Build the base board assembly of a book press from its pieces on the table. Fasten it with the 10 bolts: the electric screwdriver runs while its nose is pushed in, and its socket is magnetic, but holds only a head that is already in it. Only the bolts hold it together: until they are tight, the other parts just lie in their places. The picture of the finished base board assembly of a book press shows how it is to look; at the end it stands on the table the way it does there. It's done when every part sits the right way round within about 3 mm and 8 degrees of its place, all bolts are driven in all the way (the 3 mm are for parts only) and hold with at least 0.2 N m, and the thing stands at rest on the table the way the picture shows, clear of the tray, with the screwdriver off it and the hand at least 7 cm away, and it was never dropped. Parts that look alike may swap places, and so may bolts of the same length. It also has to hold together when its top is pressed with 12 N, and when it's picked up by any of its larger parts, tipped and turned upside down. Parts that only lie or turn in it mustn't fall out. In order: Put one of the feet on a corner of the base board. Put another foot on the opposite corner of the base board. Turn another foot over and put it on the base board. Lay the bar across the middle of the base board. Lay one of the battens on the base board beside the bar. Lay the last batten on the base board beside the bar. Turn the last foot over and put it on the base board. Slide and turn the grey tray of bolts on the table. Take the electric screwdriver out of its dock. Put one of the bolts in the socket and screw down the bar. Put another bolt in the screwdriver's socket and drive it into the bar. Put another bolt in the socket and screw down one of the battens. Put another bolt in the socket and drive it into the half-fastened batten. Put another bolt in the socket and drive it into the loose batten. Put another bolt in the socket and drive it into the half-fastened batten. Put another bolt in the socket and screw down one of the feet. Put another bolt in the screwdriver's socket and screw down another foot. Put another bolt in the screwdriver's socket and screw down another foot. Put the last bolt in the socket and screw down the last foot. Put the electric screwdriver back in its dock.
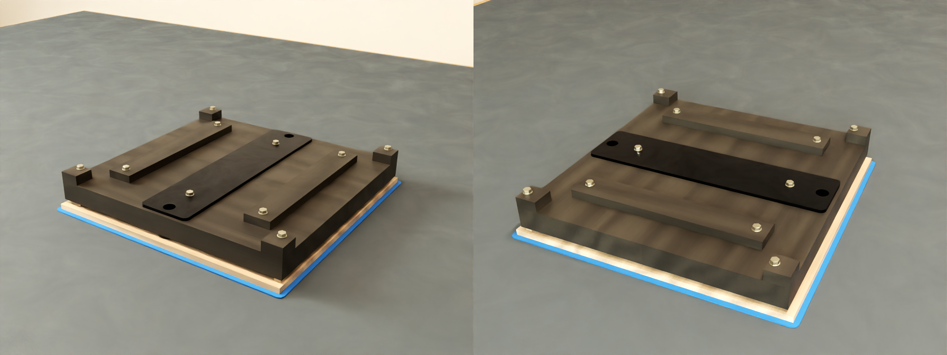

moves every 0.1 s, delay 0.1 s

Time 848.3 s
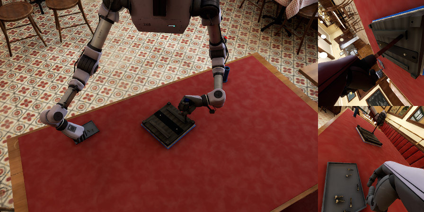C550 R391792434499600500599501489000t518540597i521556623m505543574r489540566l473538559e406715496 L525760451430515430567481428000t535437604i521462567m505463568r489467564l474470560e584730542

Rt501500493 Li500494490m501493487r500492489
Rt501500494i500500501 Li500494490m501493487r500492489
Ri500500501 Li500494490m501493487r500492489
Ri500498500 Li500494489m501493487r500492489
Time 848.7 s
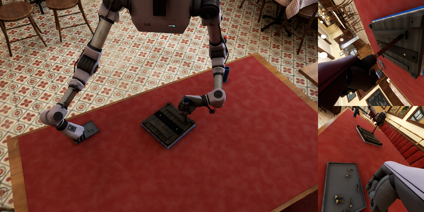C550 R391792434499600500599501489000t521544582i521549625m505543574r489540566l473538559e406715496 L525760451430515430567481428000t535437604i521462567m505463568r489467564l474470560e584730542

Li500494489m501493487r500492489
Li500494490m501493487r500492489
Li500494490m501493487r500492489
R501502502 Li500494490m501493487r500492489l498490488
R503505506 Li500494490m501493487r500492489l498490488
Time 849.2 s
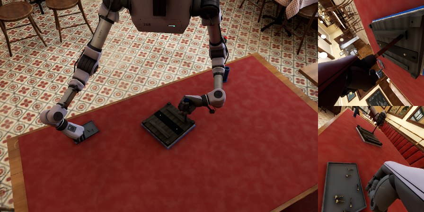C550 R391792434499600500599501489000t521544580i520547624m505543574r489540566l473538559e406715496 L525760451430515430567481428000t535437604i521462567m505463568r489467564l474470560e584730542

R505507508 Li500494490m501493487r500492489l498490488
R504507506 Li500494490m501493487r500492489
R502507503 Li500494490m501493487r500492489
R500507501 Li500494490m501493487r500492489
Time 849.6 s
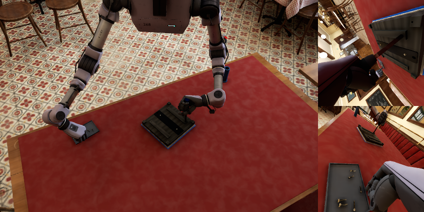C550 R392795436499600500599501489000t521544580i520547624m505543574r489540566l473538559e407717498 L525760451430515430567480428000t535437604i521462567m505463568r489467564l475470560e584730542

R499507500 Li500494490m501493487r500492489
R499506502 Li500494490m501493487r500492489
R498504504 Li500494490m501493487r500492489
R496503506 Li500494490m501493487r500492489
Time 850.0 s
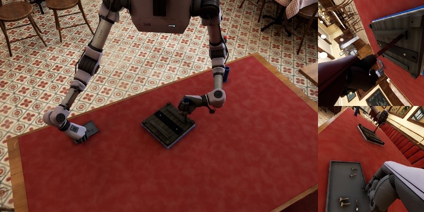C550 R392797436499600500599501489000t521544580i520546624m505543574r489540566l473538559e407716497 L525760451430515430567481428000t535437604i521462567m505463568r489467564l475470560e584730542

R496504507 Li500494490m501493487r500492489
R497502507i500501500 L501504502i500494490m501493487r500492489
R497500506 Li500494490m501493487r500492489
R497500508 Li500494490m501493487r500492489
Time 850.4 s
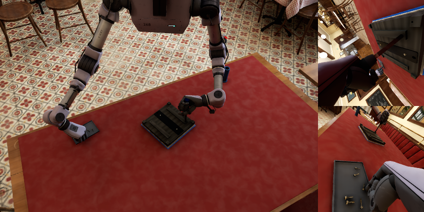C550 R391798438499600500599501489000t521544580i520546624m505543574r489540566l473538559e406717498 L525760451430515430567481428000t535437604i521462567m505463568r489467564l475470560e584730543

R499500507 Li500494489m501493487r500492489
R501500508i500498499 L501503501i500494490m501493487r500492489
R501500508 Li500494490m501493487r500492489
R501501507 Li500494490m501493487r500492489l498489489
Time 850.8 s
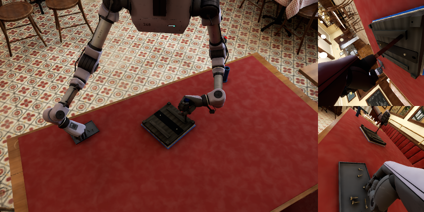C550 R390798441499600500599501489000t521544580i520547624m505543574r489540566l473538559e405718503 L525760451430516430567481428000t535437604i521462567m505463568r489467564l475470560e584730542

R503500506i500499500 Li500494490m501493487r500492489l498489489
R504500506 Li500494490m501493487r500492489l498489489
R503499506 Li500494490m501493487r500492489l498490489
R502496504i500501500 Li500494490m501493487r500492489l498490489
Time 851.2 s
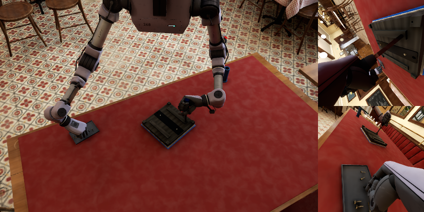C550 R391798444499600500599501489000t521544580i520545624m505543574r489540566l473538559e404720507 L525760451430515430567481428000t535437604i521462567m505463568r489467564l474470561e584730542

R502492502i500501501 L501504502i500494490m501493487r500492489
R501489501i500502501 Li500494490m501493487r500492489
R500486501 Li500494490m501493487r500492489
R500485501 Li500494489m501493487r500492489
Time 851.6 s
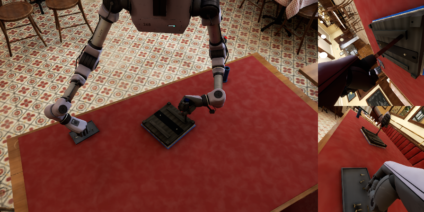C550 R392795445499600500599501489000t521544580i520547624m505543574r489540566l473538559e403721511 L525760451430515430567481428000t535437604i521462567m505463568r489467564l474470561e584730543

R500488501 Li500494489m501493487r500492489
R501493500 Li500494490m501493487r500492489
L501503501i500494490m501493487r500492489l498490488
Li500494490m501493487r500492489l498490488
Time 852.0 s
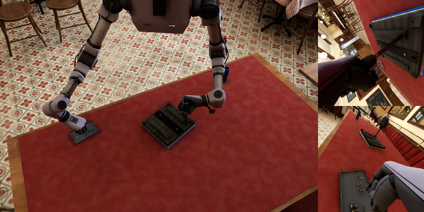C550 R392790445499600500599501489000t521544580i520547624m505543574r489540566l473538559e401721514 L525760451430515430567481428000t535437604i521462567m505463568r489467564l474470561e584730543

Li500494490m501493487r500492489l498490488
Li500494490m501493487r500492489l498490489
Li500494490m501493487r500492489l498490489
Rt500501502i500502501 Li500494490m501493487r500492489
Rt499499515i501515504 Li500494490m501493487r500492489
Rt497484537i503535505 Li500494490m501493487r500492489
Rt495455540i505547500 Li500494490m501493487r500492489
